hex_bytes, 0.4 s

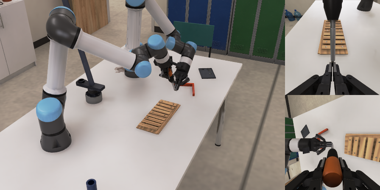R 131 792 1532, 28 84 46, -39 54 -75, 33. L 191 940 1639, -36 65 -67, -88 0 48, 2. Camera 1013, -1 52 85, 100 2 0

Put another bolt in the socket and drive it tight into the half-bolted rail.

800800800800800800D3F8668077FC800800800FFF
